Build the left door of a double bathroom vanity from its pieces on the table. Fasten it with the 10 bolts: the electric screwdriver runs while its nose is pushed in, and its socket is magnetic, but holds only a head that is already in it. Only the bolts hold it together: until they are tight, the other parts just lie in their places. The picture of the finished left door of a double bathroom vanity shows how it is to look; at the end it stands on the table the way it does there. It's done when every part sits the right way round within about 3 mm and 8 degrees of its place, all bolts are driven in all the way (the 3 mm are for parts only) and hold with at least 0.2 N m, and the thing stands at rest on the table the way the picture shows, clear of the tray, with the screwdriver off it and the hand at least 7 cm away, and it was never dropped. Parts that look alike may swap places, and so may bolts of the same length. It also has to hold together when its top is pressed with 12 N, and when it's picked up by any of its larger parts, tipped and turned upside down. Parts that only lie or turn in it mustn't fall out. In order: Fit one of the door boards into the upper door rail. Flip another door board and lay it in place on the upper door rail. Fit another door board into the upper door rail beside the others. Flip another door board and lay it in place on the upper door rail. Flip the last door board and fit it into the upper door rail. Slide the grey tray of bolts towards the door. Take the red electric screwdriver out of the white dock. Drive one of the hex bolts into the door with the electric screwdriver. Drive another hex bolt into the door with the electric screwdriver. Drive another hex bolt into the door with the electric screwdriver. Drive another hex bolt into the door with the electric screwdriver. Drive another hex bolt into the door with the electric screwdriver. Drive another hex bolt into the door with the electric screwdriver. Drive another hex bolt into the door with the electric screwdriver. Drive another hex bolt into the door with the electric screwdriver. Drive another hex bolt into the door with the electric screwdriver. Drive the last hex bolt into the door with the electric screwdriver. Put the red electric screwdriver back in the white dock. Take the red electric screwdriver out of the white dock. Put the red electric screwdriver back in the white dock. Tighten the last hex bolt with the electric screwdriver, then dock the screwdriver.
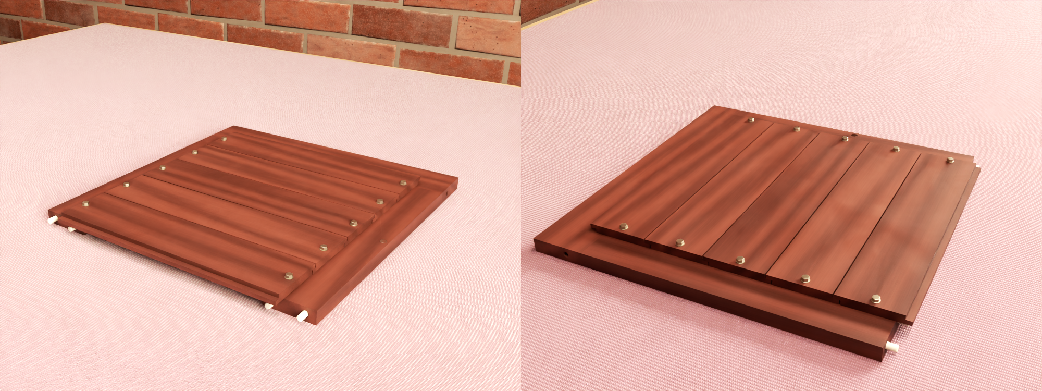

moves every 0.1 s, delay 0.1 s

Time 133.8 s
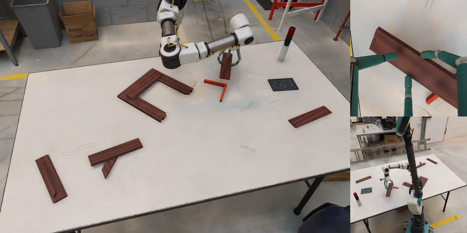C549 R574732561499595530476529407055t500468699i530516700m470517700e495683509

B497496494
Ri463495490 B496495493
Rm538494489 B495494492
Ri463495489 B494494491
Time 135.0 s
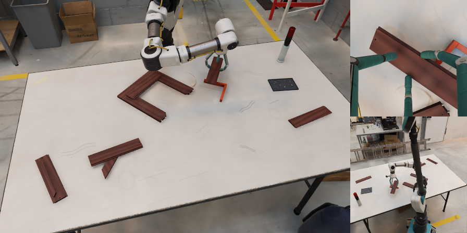C549 R556732550502595530469529409055t500468699i530517700m470517700e474683505

B493492489
R500498502i459495487m541493487 B494493489
Rm542493487 B494494490
B494494491
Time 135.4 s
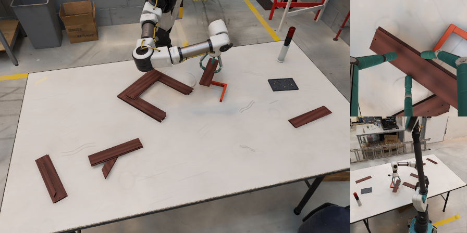C549 R548732546503595530466529411055t500468699i530517700m470517700e463683504

Ri458494487 B495495492
B496495493
Rm543493487 B497496494
B498497496
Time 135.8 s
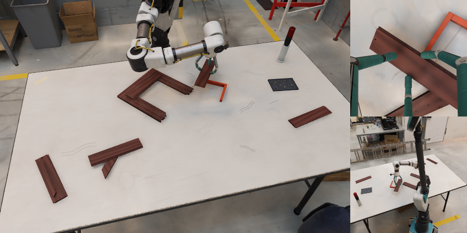C549 R544732544503595530464529411055t500468699i530517700m470517700e459683503

Ri457494487 B498499498
hold
B499499499
Rm544493487 B499499498
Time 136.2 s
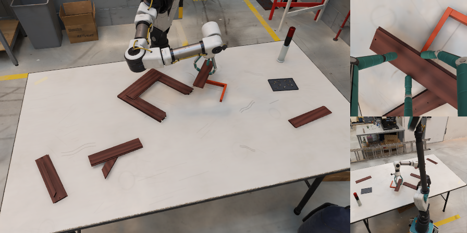C549 R542732544503595530464529411055t500468699i530517700m470517700e457683503

B498498496
Ri456494487m544494487 B497496495
B497495494
B496495493
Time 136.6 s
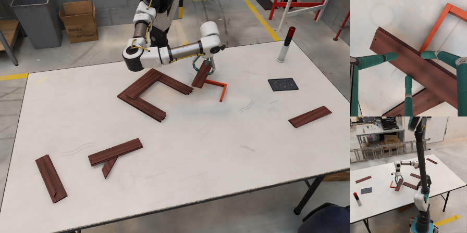C549 R540732543504595530463529412055t500468699i530517700m470517700e454683503

B495494491
Ri456494486 B494494490
B493493489
B493493489
